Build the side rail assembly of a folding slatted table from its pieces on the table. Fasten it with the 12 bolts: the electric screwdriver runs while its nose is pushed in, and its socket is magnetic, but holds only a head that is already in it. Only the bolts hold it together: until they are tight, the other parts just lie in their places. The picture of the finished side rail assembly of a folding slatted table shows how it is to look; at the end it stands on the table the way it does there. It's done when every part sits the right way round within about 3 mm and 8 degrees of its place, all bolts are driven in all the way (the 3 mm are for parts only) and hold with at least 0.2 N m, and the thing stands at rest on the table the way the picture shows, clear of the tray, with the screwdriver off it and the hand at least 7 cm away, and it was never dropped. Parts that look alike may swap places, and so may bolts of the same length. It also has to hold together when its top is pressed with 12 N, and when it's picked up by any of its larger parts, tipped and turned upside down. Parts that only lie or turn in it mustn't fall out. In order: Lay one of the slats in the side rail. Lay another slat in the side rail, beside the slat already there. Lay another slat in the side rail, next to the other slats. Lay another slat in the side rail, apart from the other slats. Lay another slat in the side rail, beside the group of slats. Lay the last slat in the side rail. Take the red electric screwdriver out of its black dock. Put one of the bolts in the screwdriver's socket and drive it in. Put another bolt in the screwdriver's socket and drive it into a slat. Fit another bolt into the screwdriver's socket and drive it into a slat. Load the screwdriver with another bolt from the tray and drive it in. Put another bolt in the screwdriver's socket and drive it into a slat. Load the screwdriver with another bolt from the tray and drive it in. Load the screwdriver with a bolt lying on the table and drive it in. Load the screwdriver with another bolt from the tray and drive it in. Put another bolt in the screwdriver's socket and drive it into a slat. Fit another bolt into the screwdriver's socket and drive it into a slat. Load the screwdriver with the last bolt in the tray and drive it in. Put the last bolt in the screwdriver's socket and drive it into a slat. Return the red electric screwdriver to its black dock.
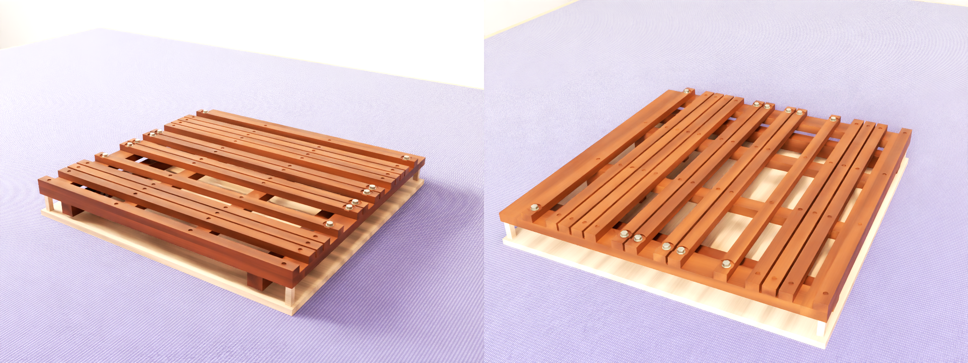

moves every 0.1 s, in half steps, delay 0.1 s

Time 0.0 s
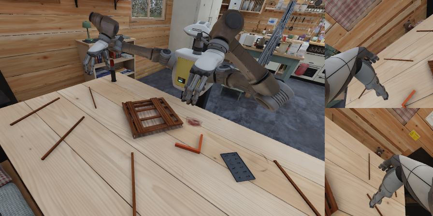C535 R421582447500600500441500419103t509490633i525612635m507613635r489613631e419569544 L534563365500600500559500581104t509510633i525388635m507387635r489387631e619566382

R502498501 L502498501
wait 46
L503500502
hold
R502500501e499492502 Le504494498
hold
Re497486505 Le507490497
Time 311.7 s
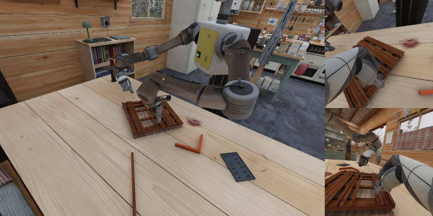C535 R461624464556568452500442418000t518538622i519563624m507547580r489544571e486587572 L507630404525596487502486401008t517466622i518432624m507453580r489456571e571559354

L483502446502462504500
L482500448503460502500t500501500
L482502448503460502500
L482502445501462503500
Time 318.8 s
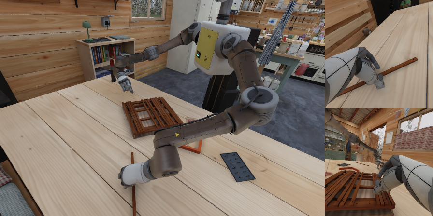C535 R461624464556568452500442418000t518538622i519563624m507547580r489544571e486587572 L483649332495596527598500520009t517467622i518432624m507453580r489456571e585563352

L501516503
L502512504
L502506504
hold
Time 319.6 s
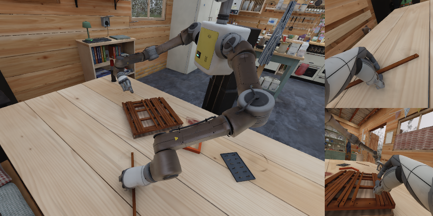C535 R461624464556568452500442418000t518538622i519563624m507547580r489544571e486587572 L483653332494596527598500520008t517467622i519432624m507453580r489456571e584566353

Lt501495500i500505500
Lt501496500i501505500
Lt501496500
Lt500499500i500501500
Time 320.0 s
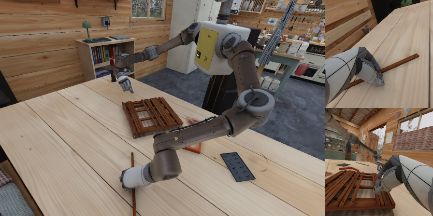C535 R461624464556568452500442418000t518538622i519563624m507547580r489544571e486587572 L483653331494596527598500520000t518462622i519438624m507453580r489456571e584565353

Lt500496498i500504497m500500499r500500499
Lt501492497i501508496m500500496r500500497
Lt501491497i502509496
Lt501491497m500500497r500500497
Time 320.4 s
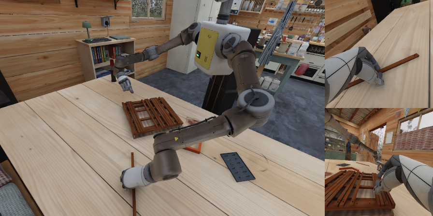C535 R461624464556568452500442418000t518538622i519563624m507547580r489544571e486587572 L483653332495596527598500520000t518461622i519438623m507453577r489456569e584566353

Lt500491497m500500497r500500497
Lt501491497m500500497r500500497
Lt501492497m500500497r500499497
Lt501492497m500500497r500499497
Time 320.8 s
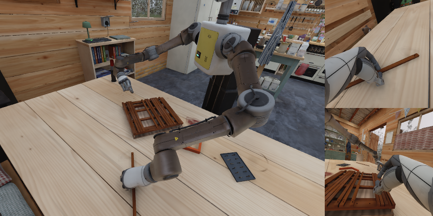C535 R461624464556568452500442418000t518538622i519563624m507547580r489544571e486587572 L483653332495596527598500520000t518460622i520438623m507453573r489456565e584566353

L501496503t501492497m500500497r500499497
L501494503t501492497m500500497r500499497
L501492503t501492497m500499497
L501490503t501492497r500499498
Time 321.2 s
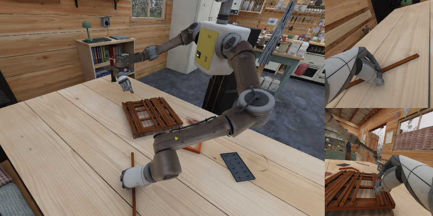C535 R461624464556568452500442418000t518538622i519563624m507547580r489544571e486587572 L483652332495596527598500520000t518460622i520439623m507453569r489454561e584565353

L501486503t501492497m500499499
L501482503t501492497
L502478504t501492497
L502476504
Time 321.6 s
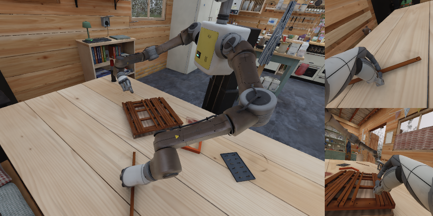C535 R461624464556568452500442418000t518538622i519563624m507547580r489544571e486587572 L483650332495596527598500520000t518460622i520439623m507452568r489454560e585563352

L502482501
L501492503
hold
hold
hold
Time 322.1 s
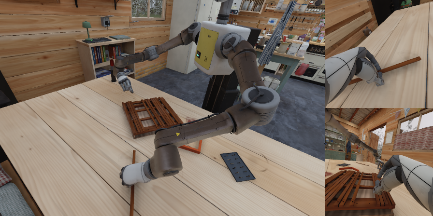C535 R461624464556568452500442418000t518538622i519563624m507547580r489544571e486587572 L483648332495596527598500520000t518460622i520439623m507452568r489454560e585562352

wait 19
Lt502492497
Lt502492497
Lt502492497
Lt502492497
Lt502492497
Lt502492497
Lt503492497
Lt503492497
Lt503492497
Lt503492497
Lt503492497
Lt503492498
Lt503492498
Lt503492497
Lt503492497
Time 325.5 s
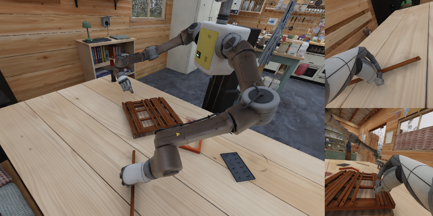C535 R461624464556568452500442418000t518538622i519563624m507547580r489544571e486587572 L483648332495596527598500520000t518460622i520439623m507452568r489454560e585562352

Lt503492497
Lt503492497
Lt503492497
Lt503492497
Lt503492497
Lt503492497
Lt503492497
Lt503492497
R502498501 Lt503492497
R503498490 L501480503t503492497e494486499
R506496478 L501460503500502500500t503492497
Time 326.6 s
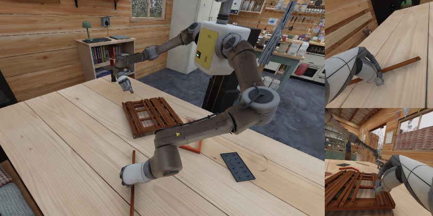C535 R461624463556568452500442418000t518538622i519563624m507547580r489544571e486587571 L483647332495596527598500520000t518460622i520438623m507452568r489454560e585561352

R510492464497504501500 L503438511502508501500t503492497
R513490454496510500500 L503428525504518500500t504492497
R516488442493514500500 L503424541506528501500t504492497
R517490433491516499500 L503430558508536502500t504492497
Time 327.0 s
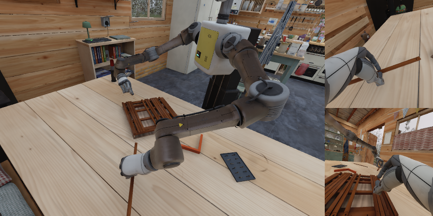C535 R463623455554567449496441419000t518538622i519563624m507547580r489544571e486588568 L483635335497596529599500511000t518460622i520438623m507452568r489454560e587555350

R518490427488516500500e509518466 L503440569511538502500t504492497
R518490427488518500500 L503446576512538503500t504492497
R518490427488520500500 L503446581512540503500t504492497
R519488425488518500500 L504446579511540502500t504492497e477496503
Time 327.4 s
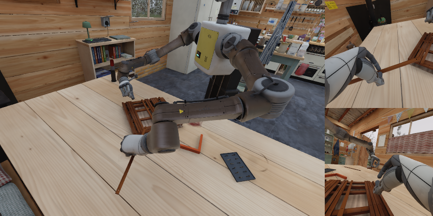C535 R467621437546562436486434426000t518538622i519563624m507547580r489544571e489593560 L484622352504593536598503480000t518460622i520439623m507452568r489454560e587552350

R518488427488518500500 L503446581511540502500t504492497
R518490427489518498500 L501448580511538502500t504492497
R518492431489518498500e516516454 L500448582511538502500t504492497
R517490436490516501500 L503448581511538502500t504492497
